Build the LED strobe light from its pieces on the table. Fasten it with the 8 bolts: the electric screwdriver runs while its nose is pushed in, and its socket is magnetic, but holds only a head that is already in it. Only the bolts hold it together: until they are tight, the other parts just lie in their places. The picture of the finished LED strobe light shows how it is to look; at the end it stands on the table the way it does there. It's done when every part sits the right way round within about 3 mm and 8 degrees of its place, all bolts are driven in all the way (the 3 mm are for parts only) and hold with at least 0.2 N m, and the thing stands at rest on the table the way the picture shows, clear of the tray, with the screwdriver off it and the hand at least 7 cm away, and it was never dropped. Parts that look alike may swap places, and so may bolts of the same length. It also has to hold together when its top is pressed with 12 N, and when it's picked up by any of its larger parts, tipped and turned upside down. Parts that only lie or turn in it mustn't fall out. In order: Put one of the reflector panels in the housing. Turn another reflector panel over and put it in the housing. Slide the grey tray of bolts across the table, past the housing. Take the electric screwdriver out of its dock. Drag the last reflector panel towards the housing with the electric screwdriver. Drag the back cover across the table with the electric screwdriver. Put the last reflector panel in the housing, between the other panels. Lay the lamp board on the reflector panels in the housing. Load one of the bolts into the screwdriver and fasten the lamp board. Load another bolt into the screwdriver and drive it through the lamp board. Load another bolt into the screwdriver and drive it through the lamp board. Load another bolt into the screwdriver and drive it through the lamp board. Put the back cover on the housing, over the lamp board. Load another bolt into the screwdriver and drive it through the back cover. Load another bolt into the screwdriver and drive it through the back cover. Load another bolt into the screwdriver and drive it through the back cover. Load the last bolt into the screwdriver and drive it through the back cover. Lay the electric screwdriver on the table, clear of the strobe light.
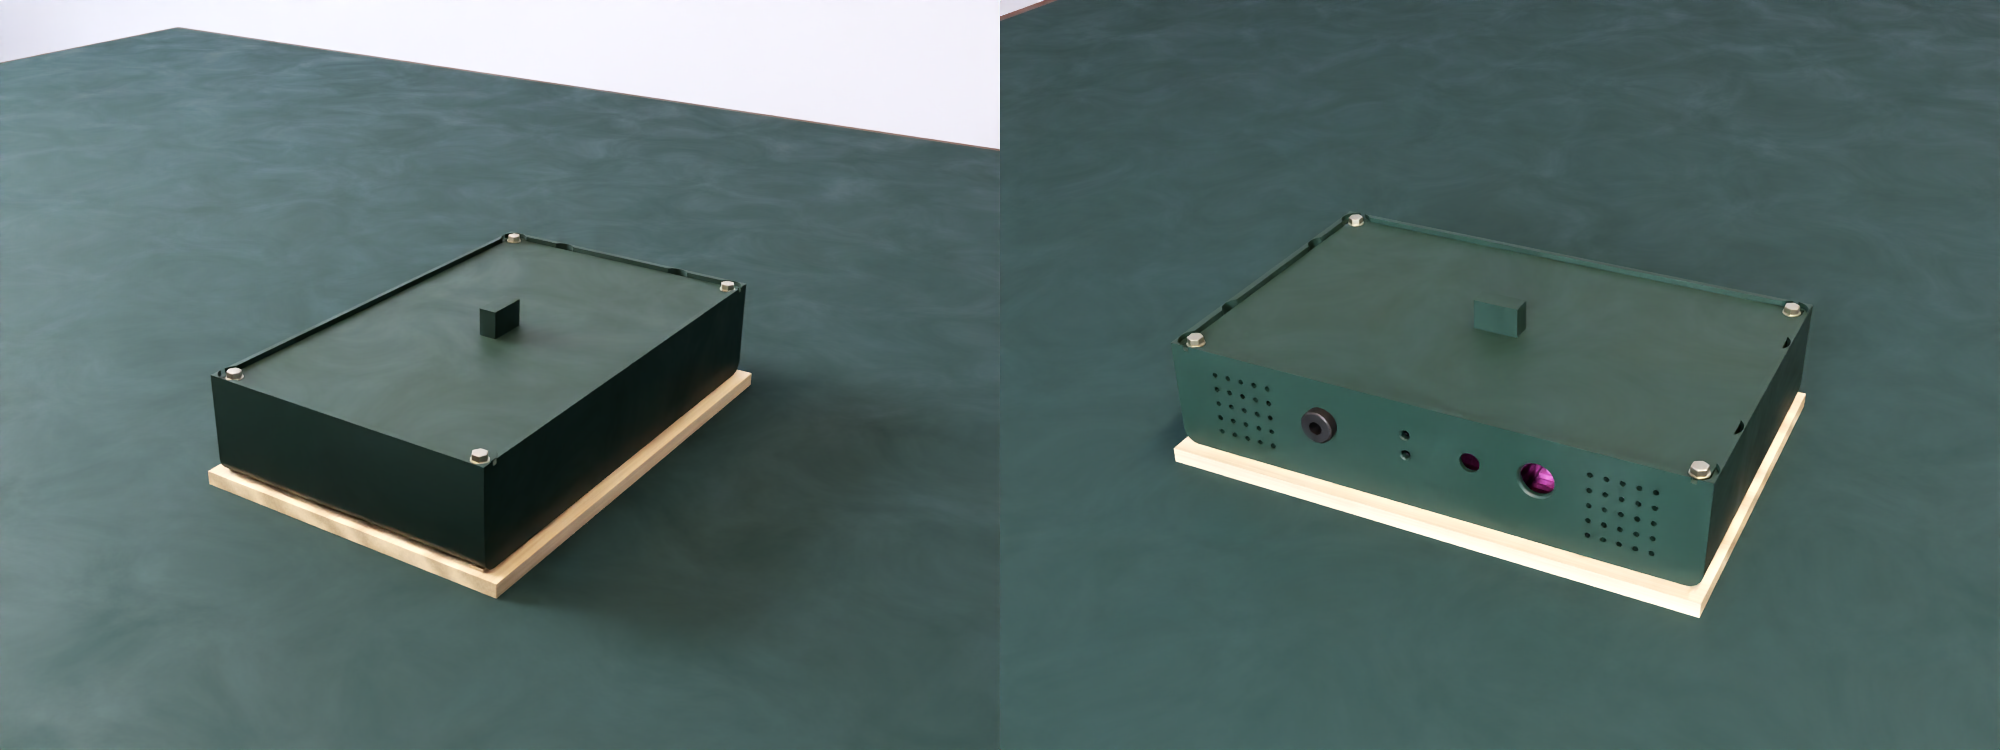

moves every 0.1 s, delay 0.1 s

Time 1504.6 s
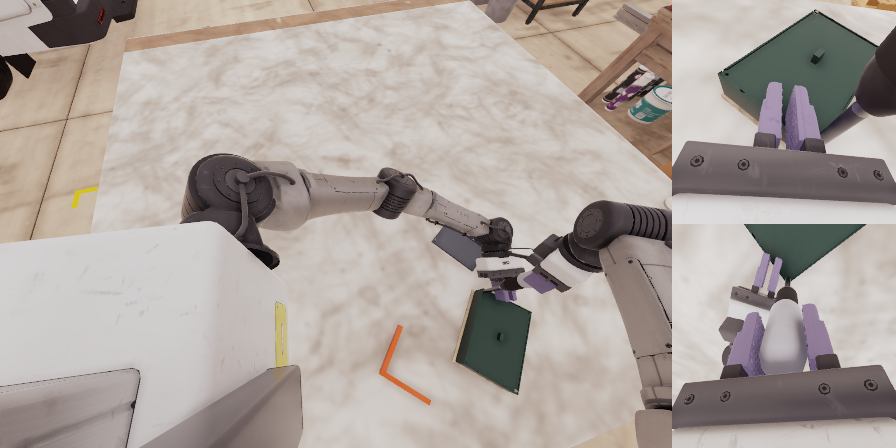C566 R605618271512598482418499443034e564559208 L614658266510526404401500490009e534619324

R500505499 L498505500
hold
hold
hold
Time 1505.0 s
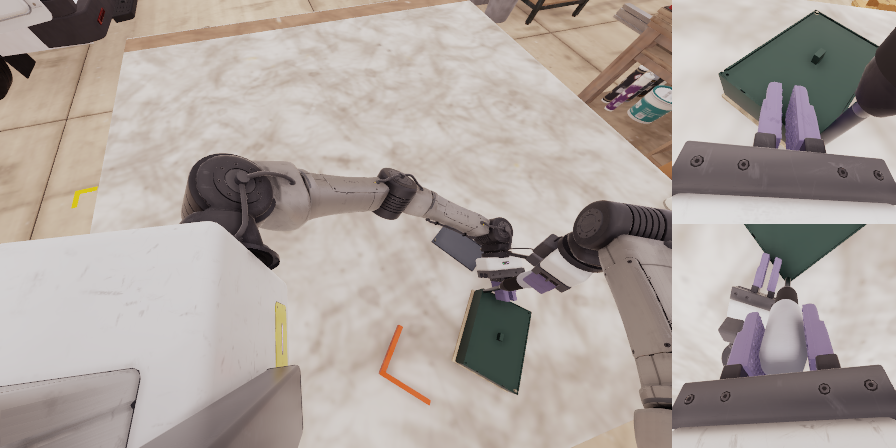C565 R605618271512598482418499443034e564560208 L614658266510526404401500490009e534619324

hold
hold
hold
hold
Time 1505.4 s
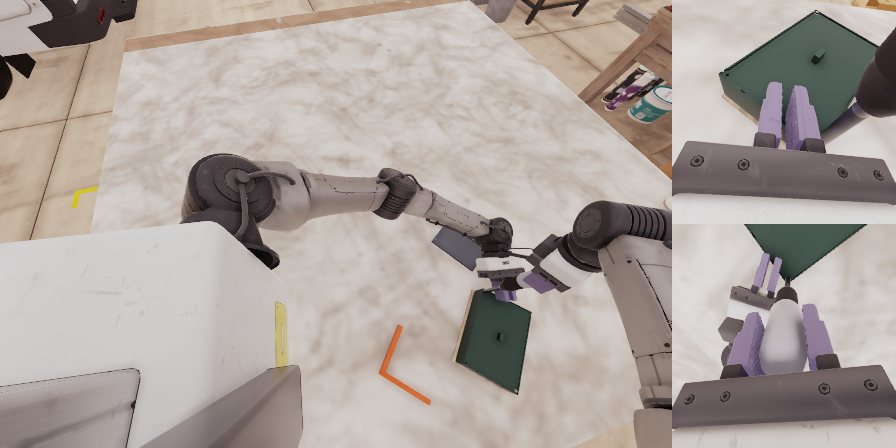C565 R605618271512598482418499442034e564560208 L614658266510526404401500490009e534619324

hold
hold
hold
hold
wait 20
